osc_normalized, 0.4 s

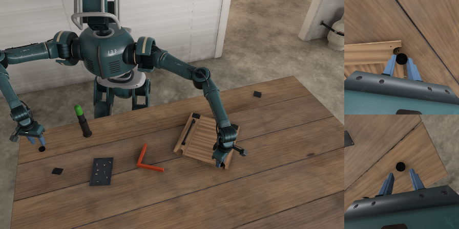R 468 -272 817, -1 -1 -100, -1 -100 1, 42. L 462 630 811, 0 0 -100, 85 -53 0, 30. Base. Camera 1144 486 1847, -68 -9 -73, -13 99 0

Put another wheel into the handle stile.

[0.010, 0.005, -0.041, -0.002, 0.009, 0.023, 0.23, 0.000, 0.000, 0.000, 0.000, 0.000, 0.000, 0.52, 0.000, 0.000, 0.000]
